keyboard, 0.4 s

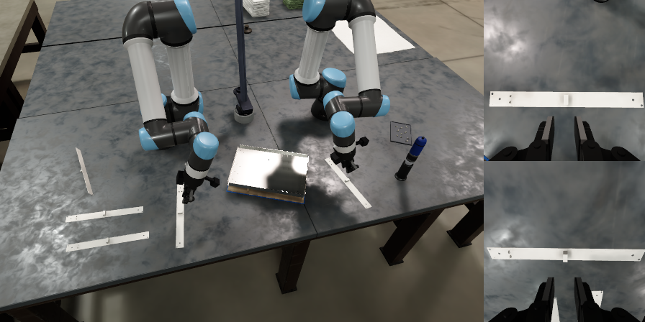R -203 966 696, -34 94 -3, 12 2 -99, 22. L 415 966 842, 31 94 14, 42 0 -91, 22. Camera 1076, 0 74 67, 100 0 0

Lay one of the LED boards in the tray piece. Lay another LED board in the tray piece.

R> a20 f56 s5 L> d17 f55 w5
